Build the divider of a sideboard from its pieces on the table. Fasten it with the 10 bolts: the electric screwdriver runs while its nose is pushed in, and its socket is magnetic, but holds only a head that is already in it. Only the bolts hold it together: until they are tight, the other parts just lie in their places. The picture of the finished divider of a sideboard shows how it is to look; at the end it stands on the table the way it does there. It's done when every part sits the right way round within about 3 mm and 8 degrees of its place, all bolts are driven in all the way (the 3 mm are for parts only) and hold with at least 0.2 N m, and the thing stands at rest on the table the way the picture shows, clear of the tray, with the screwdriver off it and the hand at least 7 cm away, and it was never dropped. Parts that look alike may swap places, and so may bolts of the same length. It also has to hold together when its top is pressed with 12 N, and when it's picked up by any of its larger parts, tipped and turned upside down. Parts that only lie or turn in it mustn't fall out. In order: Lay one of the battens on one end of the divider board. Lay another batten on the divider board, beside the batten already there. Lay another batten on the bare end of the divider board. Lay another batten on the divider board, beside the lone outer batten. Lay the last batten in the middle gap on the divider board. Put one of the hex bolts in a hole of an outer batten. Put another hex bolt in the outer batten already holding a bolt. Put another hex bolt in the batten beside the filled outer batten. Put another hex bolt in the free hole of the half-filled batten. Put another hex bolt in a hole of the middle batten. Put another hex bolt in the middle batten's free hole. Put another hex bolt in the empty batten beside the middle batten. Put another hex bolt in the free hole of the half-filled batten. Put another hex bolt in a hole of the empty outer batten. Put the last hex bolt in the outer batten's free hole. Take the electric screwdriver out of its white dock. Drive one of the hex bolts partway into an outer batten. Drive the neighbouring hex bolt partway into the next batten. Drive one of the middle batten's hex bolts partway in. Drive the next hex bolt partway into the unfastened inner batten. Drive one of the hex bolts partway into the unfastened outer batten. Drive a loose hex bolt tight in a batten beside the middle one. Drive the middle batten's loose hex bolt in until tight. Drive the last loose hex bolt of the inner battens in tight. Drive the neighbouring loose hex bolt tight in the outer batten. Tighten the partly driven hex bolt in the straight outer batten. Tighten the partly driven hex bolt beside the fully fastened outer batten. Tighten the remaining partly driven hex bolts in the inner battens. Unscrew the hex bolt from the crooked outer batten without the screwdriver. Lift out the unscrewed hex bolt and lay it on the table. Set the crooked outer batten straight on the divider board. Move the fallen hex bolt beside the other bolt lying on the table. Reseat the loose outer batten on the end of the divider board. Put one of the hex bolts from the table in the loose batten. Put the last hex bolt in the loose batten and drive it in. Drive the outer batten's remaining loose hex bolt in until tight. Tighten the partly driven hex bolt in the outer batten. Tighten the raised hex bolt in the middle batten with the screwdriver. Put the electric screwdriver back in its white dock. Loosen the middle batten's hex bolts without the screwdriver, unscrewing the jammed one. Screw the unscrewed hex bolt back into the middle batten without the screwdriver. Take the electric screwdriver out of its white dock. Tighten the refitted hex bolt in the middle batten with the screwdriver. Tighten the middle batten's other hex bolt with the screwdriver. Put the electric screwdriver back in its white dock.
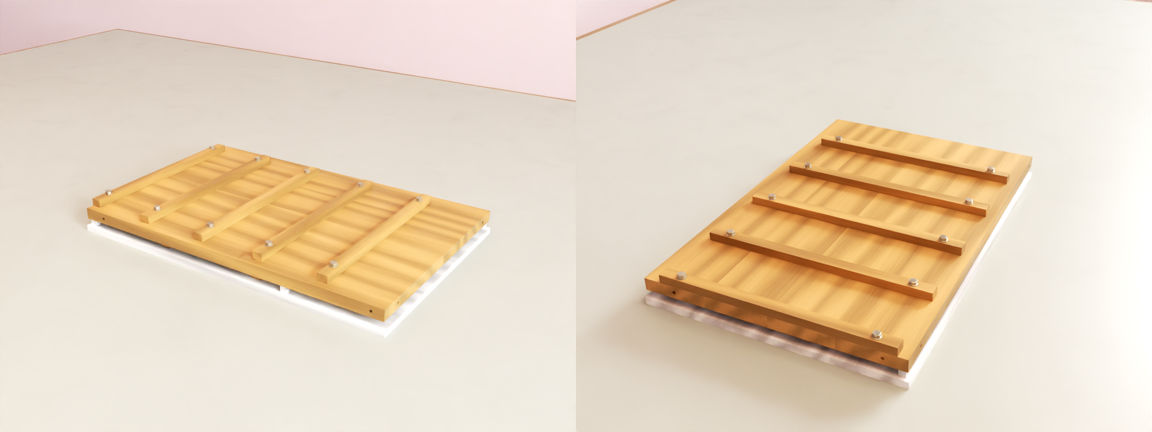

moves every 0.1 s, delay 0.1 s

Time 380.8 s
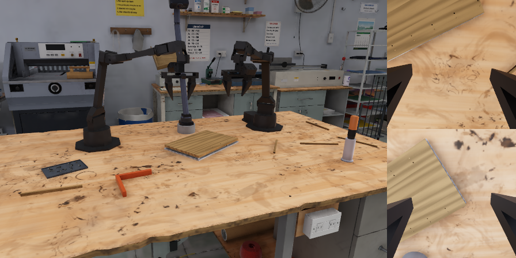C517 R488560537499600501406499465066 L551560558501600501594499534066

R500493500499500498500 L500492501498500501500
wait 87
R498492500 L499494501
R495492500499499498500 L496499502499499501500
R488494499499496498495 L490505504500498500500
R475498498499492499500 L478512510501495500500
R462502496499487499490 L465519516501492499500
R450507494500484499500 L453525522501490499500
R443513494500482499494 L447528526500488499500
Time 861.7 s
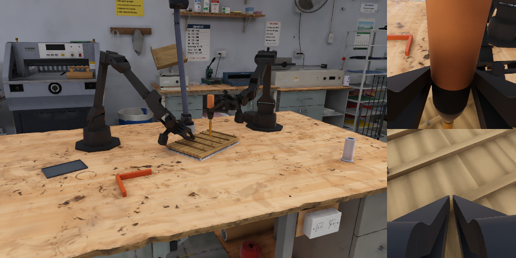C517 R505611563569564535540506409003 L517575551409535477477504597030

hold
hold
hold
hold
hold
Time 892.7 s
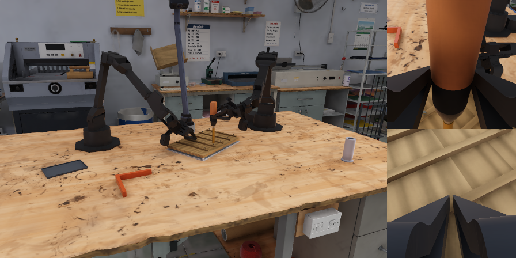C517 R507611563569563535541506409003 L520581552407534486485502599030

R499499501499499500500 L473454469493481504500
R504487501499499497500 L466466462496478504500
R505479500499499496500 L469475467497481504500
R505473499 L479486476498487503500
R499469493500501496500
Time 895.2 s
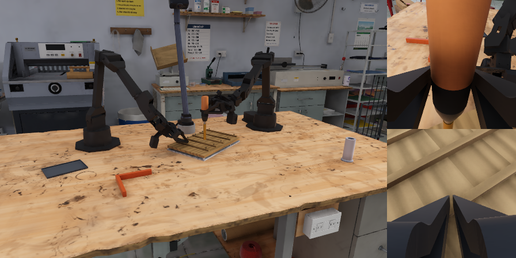C517 R498611551572563528531506405003 L510574539414533460459505591030

R496507500499500502500
hold
hold
hold
hold
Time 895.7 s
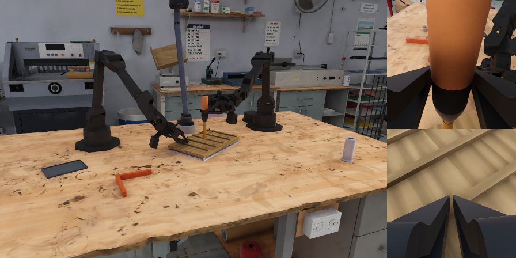C517 R498611551573563527530506405003 L510574539414533460459505591030

hold
hold
hold
hold
hold
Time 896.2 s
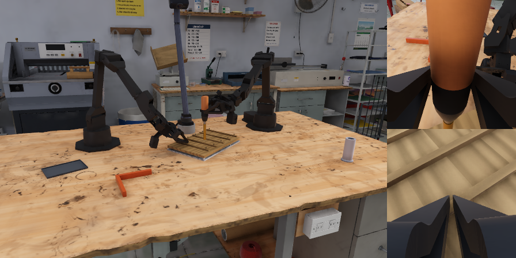C517 R498611551573563527530506405003 L510574539414533460459505591030

hold
hold
hold
hold
hold
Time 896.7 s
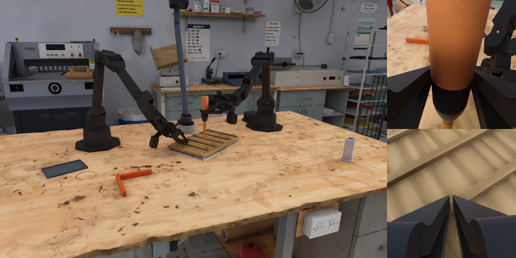C517 R498611551573563527530506405003 L510574539414533460459505591030

hold
hold
hold
R496507501
hold
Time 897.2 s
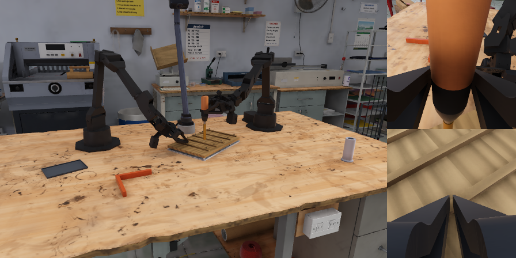C517 R498611551573563527530506405003 L510574539414533460459505591030

hold
hold
hold
hold
hold
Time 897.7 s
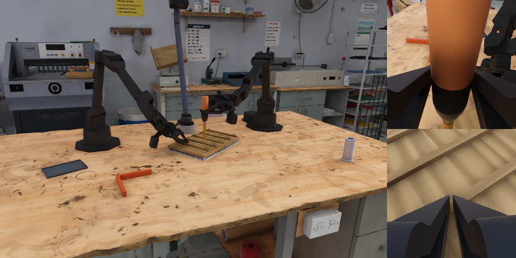C517 R498611551573563527530506405003 L509574539414533460459505591030

hold
hold
hold
hold
hold
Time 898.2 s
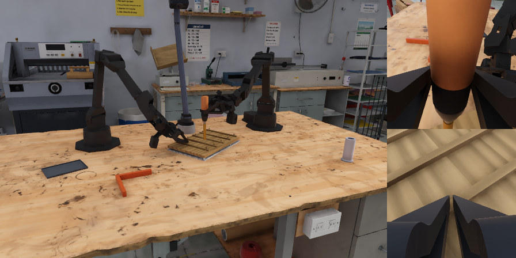C517 R498611551573563527530506405003 L509574539414533460459505591030

hold
hold
hold
hold
hold
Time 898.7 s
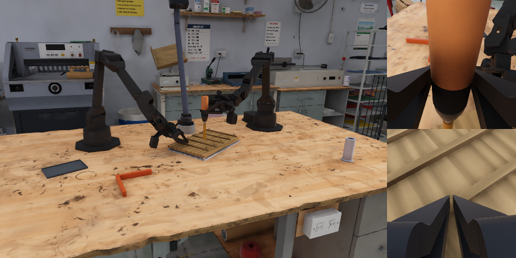C517 R498611551573563527530506405003 L509574539414533460459505591030

hold
hold
hold
hold
hold
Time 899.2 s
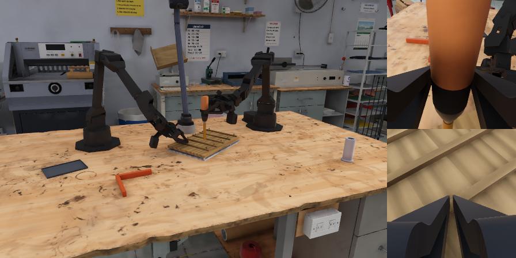C517 R498611551573563527530506405003 L509574539414533460459505591030

hold
L499490499
L502496500499500502500
L504503501499501502500
L507509502
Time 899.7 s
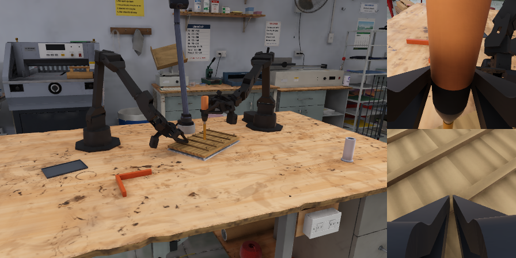C517 R498611551573563527530506405003 L510574539414533460460506591030

L507509501500502502500
L504503500499504503500
L501499499499505503500
L500496499499505502500
L499494499499504502500
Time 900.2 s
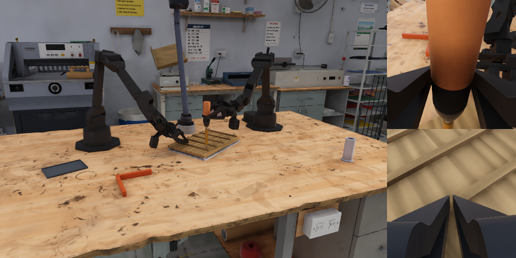C517 R498611551573563527530506405003 L512580540412532464464505593030

hold
hold
hold
hold
hold
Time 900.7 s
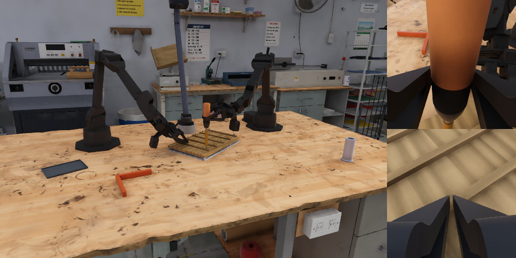C517 R498611551573563527530506405003 L512582540412533467466504594030

hold
hold
hold
hold
hold
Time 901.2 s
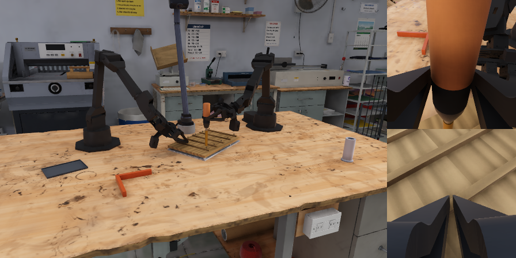C517 R498611551573563527530506405003 L512582540412533467466504594030

hold
hold
hold
hold
L499489497497502502500
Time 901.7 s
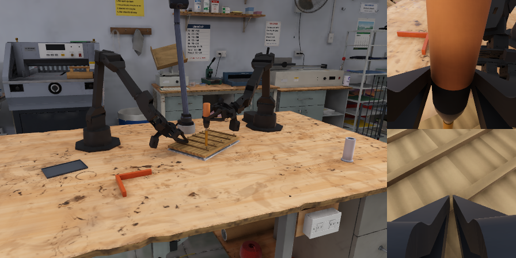C517 R498611551573563527530506405003 L512582540412533467466504594030

L499491497497503502500
L499493497497504502500
L499494497498504502500
L499494497498504502500
L499495498498503501500
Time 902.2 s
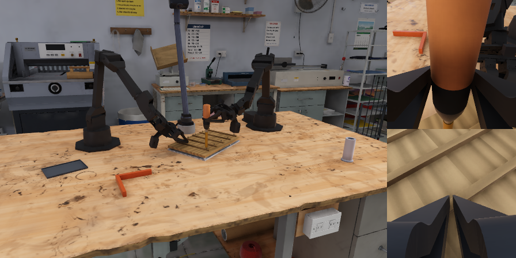C517 R498611551573563527530506405003 L512584541410533471470504595030

L499500498500501500500
L499505499501500499500
L500510499501500498500
L500511500502500498500
L501510500
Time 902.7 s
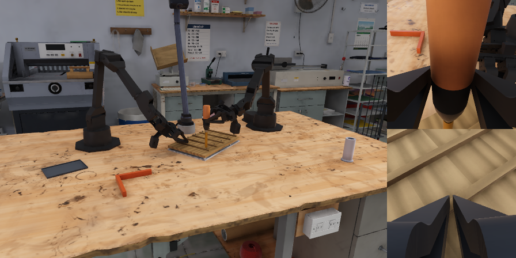C517 R498611551573563527530506405003 L512584540410533472472503596030

L501509500
hold
hold
hold
hold
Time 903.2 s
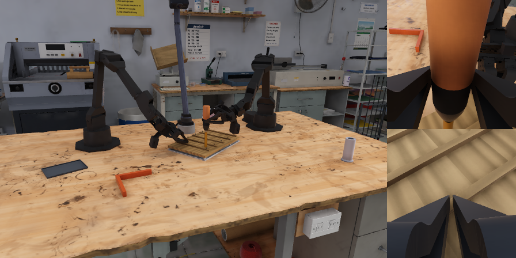C517 R498611551573563527530506405003 L511585541410533472471501596030

L501504500498500498500
L500488500496500500500
L498474501495499502500
L498470502494498502500
L499469501492498501500
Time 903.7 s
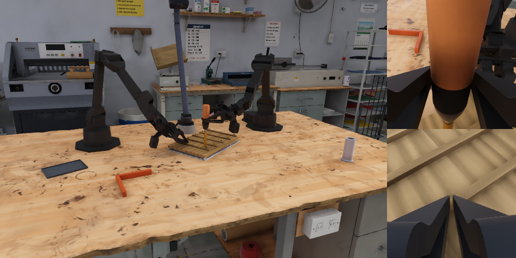C517 R498611551573563527530506405003 L511584541410533472471501596030

L499459499492497503500
L499453497493496503500
L499448496494493504500
L499447495494491504500
L499448496494492504500
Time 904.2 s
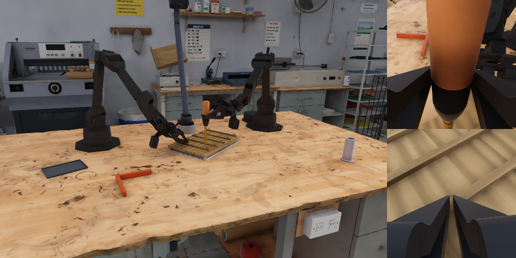C517 R498611551573563527530506405003 L511579540412533466465504594030

L499454497494494504500
hold
hold
L499468499495499504500
hold
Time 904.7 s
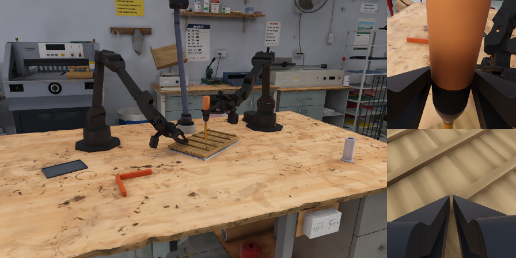C517 R498611551573563527530506405003 L511574539414533460459505591030

hold
hold
hold
hold
hold
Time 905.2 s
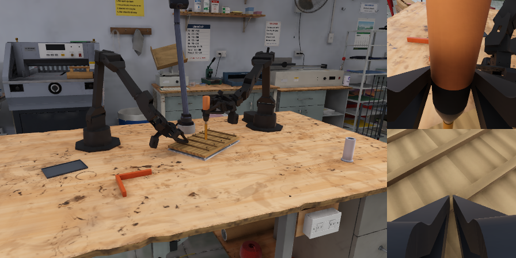C517 R498611551573563527530506405003 L511574539415533460459505591030

hold
hold
hold
hold
hold
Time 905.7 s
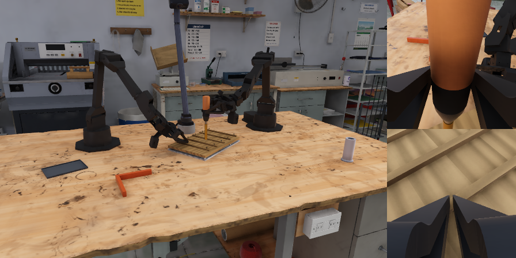C517 R498611551573563527530506405003 L511574539415533460459505591030

hold
hold
hold
hold
hold
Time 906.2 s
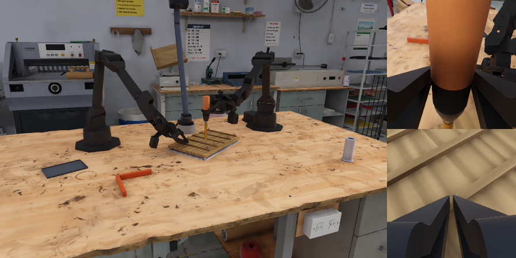C517 R498611551573563527530506405003 L511574539415533460459505591030

hold
hold
hold
hold
hold
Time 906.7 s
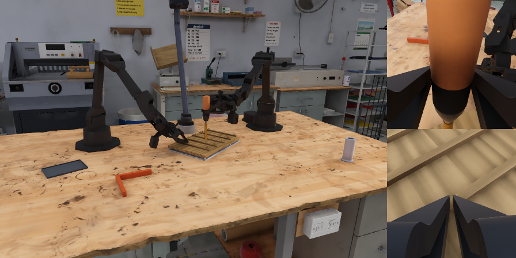C517 R498611551573563527530506405003 L511574539415533460459505591030

hold
hold
hold
hold
hold
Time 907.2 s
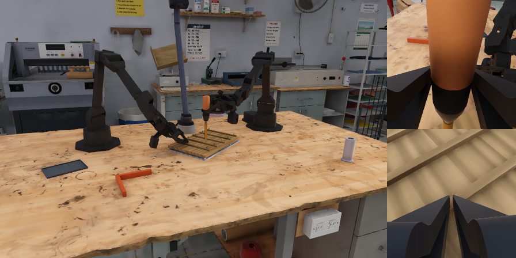C517 R498611551573563527530506405003 L511574539415533460459505591030

hold
hold
hold
hold
hold
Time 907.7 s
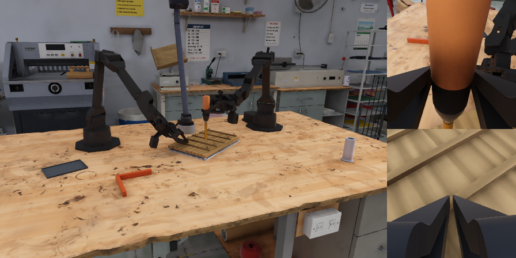C517 R498611551573563527530506405003 L511574539415533460459505591030

hold
hold
hold
hold
hold
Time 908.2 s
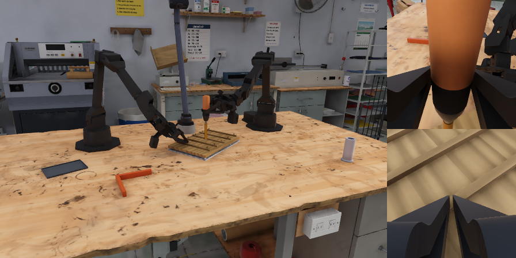C517 R498611551573563527530506405003 L511574539414533460459505591030

hold
hold
hold
hold
hold
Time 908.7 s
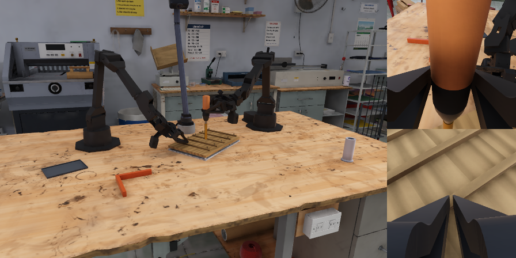C517 R498611551573563527530506405003 L511574539414533460459505591030

hold
hold
hold
hold
hold
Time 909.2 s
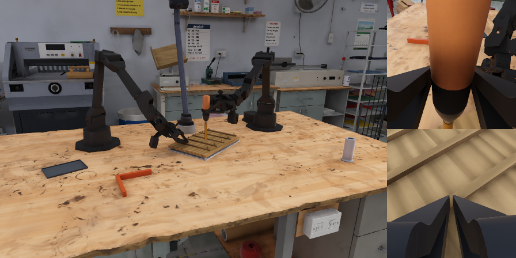C517 R498611551572563527530506405003 L511574539414533460459505591030

hold
hold
hold
hold
hold
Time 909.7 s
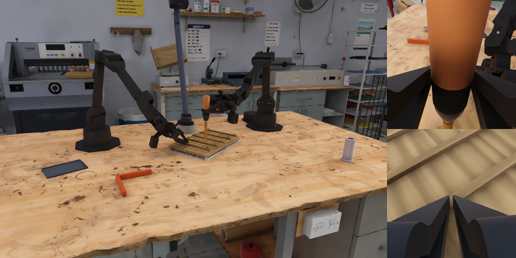C517 R498611551572563527530506405003 L511573539414533460459505591030

R503494499500500498500 L500488500498500502500
R503493498
hold
hold
hold
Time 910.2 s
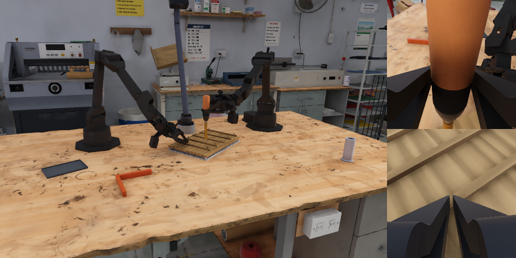C517 R498611551572563527530506405003 L511573539414532460459505591030

hold
hold
hold
hold
hold
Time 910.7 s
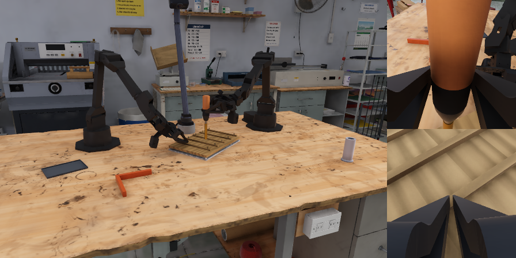C517 R498611551572563527530506405003 L511574539414533460459505591030

hold
hold
hold
hold
hold
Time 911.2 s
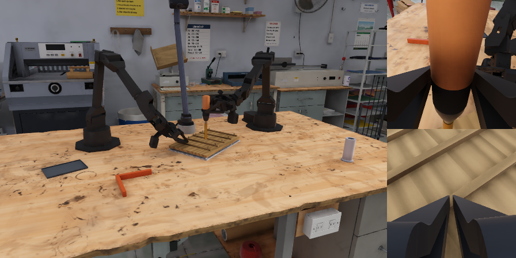C517 R498611551572563527530506405003 L511574539414533460459505591030

hold
hold
hold
hold
hold
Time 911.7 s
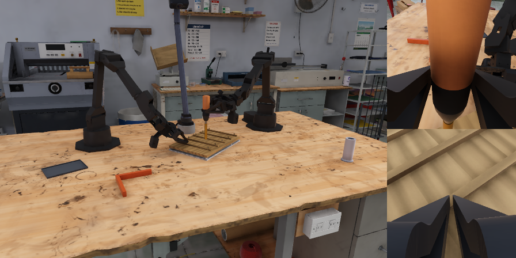C517 R498611551572563527530506405003 L511574539414533460459505591030

hold
hold
hold
hold
hold
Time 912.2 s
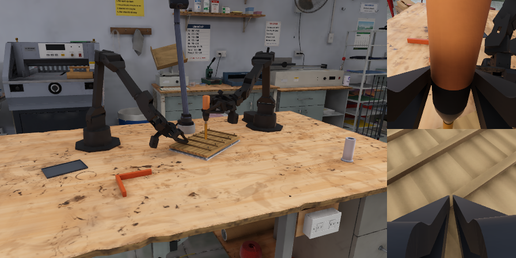C517 R498611551572563527530506405003 L511574539414533460459505591030

hold
hold
hold
hold
hold
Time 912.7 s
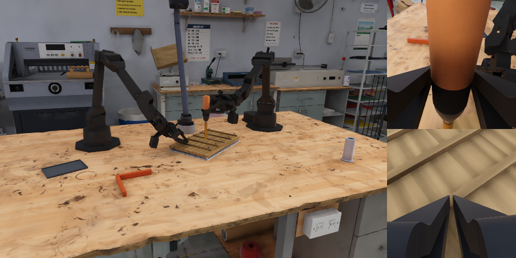C517 R498611551572563527530506405003 L511574539414533460459505591030

hold
hold
hold
hold
hold
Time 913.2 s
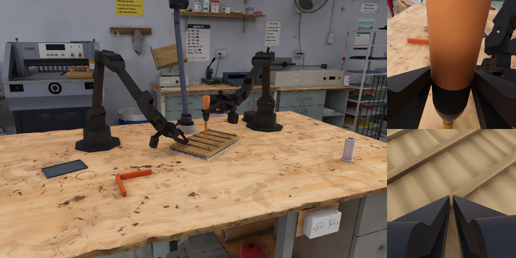C517 R498611551572563527530506405003 L511574539414533460459505591030

hold
hold
hold
hold
hold
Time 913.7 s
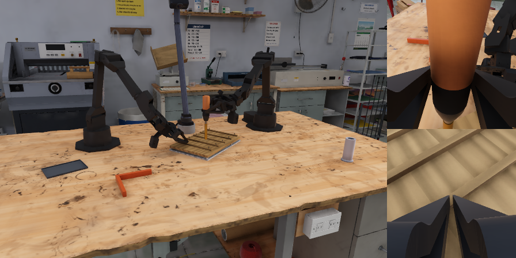C517 R498611551573563527530506405003 L511574539414533460459505591030

hold
hold
hold
L499487499
hold
